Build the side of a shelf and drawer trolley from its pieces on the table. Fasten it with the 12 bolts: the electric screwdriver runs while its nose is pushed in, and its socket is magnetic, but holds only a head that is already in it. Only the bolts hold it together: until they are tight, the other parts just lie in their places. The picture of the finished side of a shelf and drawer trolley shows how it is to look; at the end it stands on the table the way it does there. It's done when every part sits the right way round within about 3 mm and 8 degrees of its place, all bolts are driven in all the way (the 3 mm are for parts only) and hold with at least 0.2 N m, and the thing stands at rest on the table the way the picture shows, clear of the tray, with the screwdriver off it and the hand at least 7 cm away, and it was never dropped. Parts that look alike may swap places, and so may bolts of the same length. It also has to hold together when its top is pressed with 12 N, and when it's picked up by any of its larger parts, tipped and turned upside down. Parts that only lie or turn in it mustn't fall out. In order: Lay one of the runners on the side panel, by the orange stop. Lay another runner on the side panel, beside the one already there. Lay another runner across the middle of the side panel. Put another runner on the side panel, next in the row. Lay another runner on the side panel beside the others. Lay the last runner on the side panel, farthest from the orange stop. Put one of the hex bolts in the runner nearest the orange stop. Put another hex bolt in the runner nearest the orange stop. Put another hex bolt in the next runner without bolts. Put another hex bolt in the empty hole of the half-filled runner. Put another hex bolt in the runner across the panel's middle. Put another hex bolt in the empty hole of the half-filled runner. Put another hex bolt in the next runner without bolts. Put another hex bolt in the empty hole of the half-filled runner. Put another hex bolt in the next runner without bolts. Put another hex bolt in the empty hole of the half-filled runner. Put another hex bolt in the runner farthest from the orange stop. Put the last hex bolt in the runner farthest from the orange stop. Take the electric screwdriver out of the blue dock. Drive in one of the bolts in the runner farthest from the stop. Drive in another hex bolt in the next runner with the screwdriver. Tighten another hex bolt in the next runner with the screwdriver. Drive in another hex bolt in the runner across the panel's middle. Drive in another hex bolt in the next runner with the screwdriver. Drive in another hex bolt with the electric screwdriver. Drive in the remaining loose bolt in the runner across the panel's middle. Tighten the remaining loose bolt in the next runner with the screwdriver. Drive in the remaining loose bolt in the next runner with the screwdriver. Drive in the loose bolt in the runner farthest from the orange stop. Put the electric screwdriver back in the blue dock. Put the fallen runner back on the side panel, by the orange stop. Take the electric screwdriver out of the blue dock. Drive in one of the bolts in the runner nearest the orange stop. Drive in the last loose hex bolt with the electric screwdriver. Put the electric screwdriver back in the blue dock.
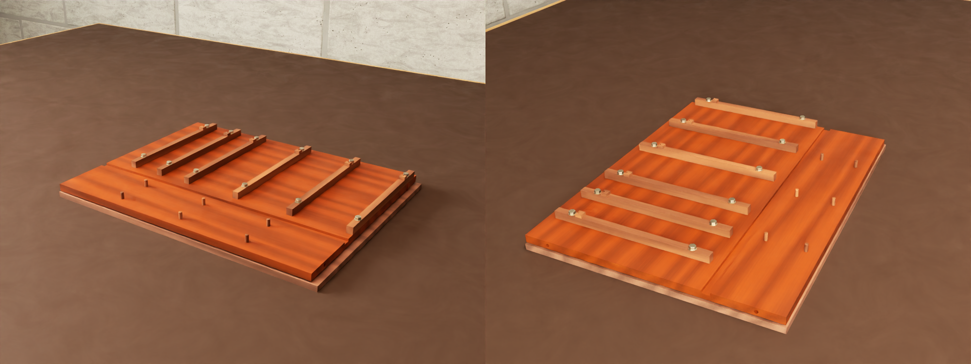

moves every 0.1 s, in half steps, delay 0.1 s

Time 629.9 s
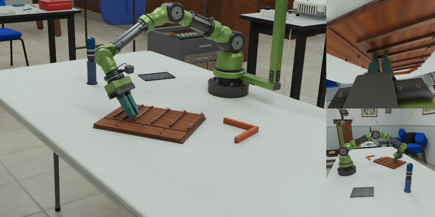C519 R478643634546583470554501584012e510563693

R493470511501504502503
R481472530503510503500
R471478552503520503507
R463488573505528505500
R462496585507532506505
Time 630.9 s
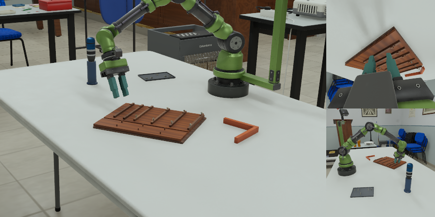C519 R464636665525589461583501556029e514546709

R484500595509536505505
R486498596510534503500
R488496596510534503504e518478534
R492498595510536503500
R501502594510536503505
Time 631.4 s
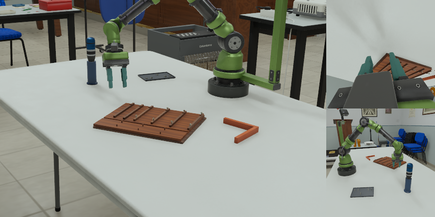C519 R459635692509593463597501525043e519539718

R508502593510534501500
R514502593511534499505
R518500592511534499500
R521500591511534499505
R521500589509536498500
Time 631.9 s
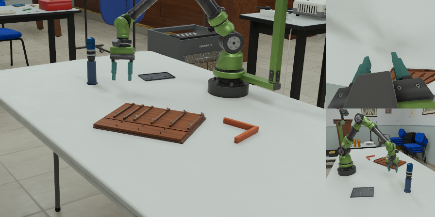C519 R462636720496596472599501488058e526533724

R522500587509536498500
R525502582509534496500
R529502576509534496500
R531502577509536496500
R536502574510536494505
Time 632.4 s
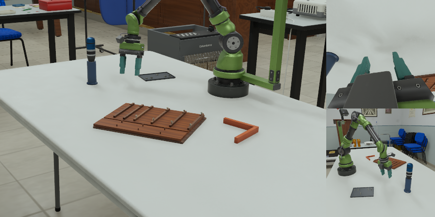C519 R469636743491598482590501456058e530530727

R541502571510534494500
R544502566508534494500
R549504563508534494500
R552502558508534494505
R553500556506536493497
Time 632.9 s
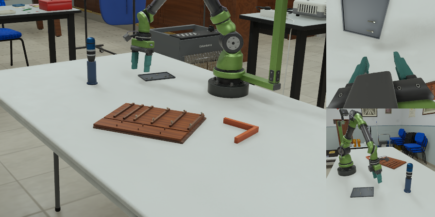C519 R480637760492599492573501431063e532529729

R552500554507536491500
R553502548505534491500
R549502540504530493507
R540504534504524495500
R529504523504516495500
